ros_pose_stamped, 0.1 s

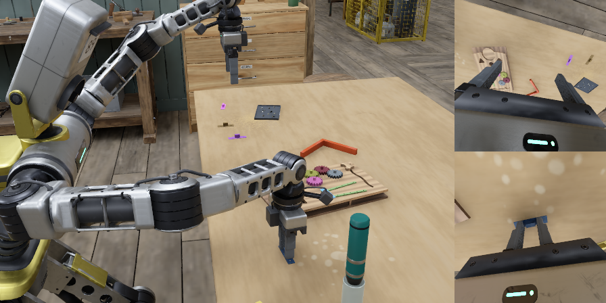R 562 -142 15, 0 0 -100, 15 -99 0, 26. L 492 282 312, 1 0 -100, 0 100 0, 110. Base. Camera 367 -1001 691, 7 90 -43, 99 -10 -4
right_pose: {position: {x: 0.5619, y: -0.1421, z: 0.0149}, orientation: {x: 0.997, y: 0.074, z: -0.002, w: 0.000}}
right_gripper: {position: 0.0263}
left_pose: {position: {x: 0.4918, y: 0.2818, z: 0.3116}, orientation: {x: -0.002, y: 1.000, z: 0.001, w: 0.003}}
left_gripper: {position: 0.1100}
base: {forward: 0.0000, left: 0.0000, turn_left: 0.000}

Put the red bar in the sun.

right_pose: {position: {x: 0.5618, y: -0.1420, z: 0.0152}, orientation: {x: 0.997, y: 0.074, z: -0.002, w: 0.000}}
right_gripper: {position: 0.0123}
